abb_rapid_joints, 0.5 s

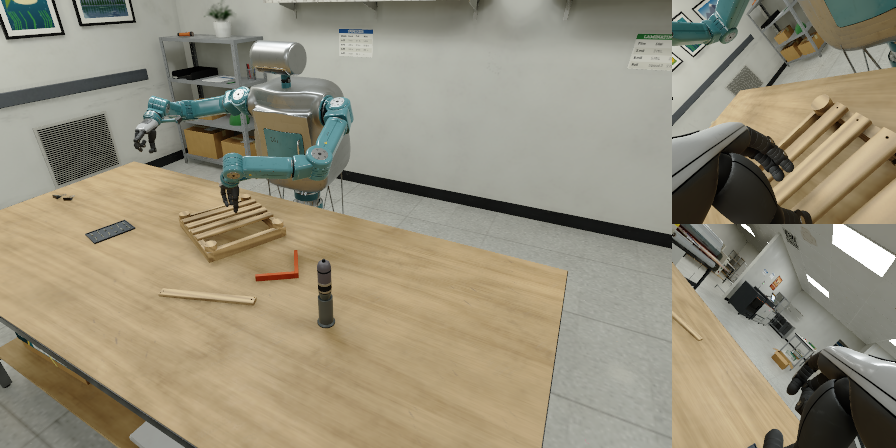R joints 55 73 -30 116 68 -49 19, 572 -321 262, 40 14 -91, 85 31 42, 28, tips 16 17 107, 17 76 108, 7 44 74. L joints 79 18 -66 71 101 -82 -67, 516 26 101, -2 -4 -100, 41 91 -5, 44, tips 15 -17 124, 24 -76 126, 7 -76 125. Torso joints 228. Base. Camera 1466 1030 761, -75 -45 -49, -50 86 -2
T_ROB_R: MoveAbsJ [55.3,73.3,-30.4,115.6,67.7,-48.6,18.8], vmax, fine, tool0;
T_ROB_R: g_MoveTo 28.0;
T_ROB_R: Set_thumb [16.2,17.1,106.6];
T_ROB_R: Set_index [16.6,76.3,107.5];
T_ROB_R: Set_middle [6.6,43.7,73.7];
T_ROB_L: MoveAbsJ [79.1,18.0,-66.0,71.4,101.0,-82.2,-67.0], vmax, fine, tool0;
T_ROB_L: g_MoveTo 43.8;
T_ROB_L: Set_thumb [14.5,-17.5,124.4];
T_ROB_L: Set_index [23.7,-76.4,125.6];
T_ROB_L: Set_middle [6.8,-76.3,125.1];
Set_torso [227.8];
Set_base [0.0,0.0,0.0];

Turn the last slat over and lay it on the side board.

T_ROB_R: MoveAbsJ [54.5,74.1,-30.3,115.8,67.6,-47.8,19.3], vmax, fine, tool0;
T_ROB_R: Set_thumb [16.1,17.8,106.6];
T_ROB_R: Set_index [16.6,76.4,107.5];
T_ROB_R: Set_middle [6.6,43.8,73.8];
T_ROB_L: MoveAbsJ [79.0,19.1,-65.6,72.8,100.9,-81.6,-65.3], vmax, fine, tool0;
T_ROB_L: g_MoveTo 44.1;
T_ROB_L: Set_thumb [14.7,-17.2,124.4];
T_ROB_L: Set_index [23.6,-76.4,125.6];
T_ROB_L: Set_middle [6.8,-76.4,125.1];
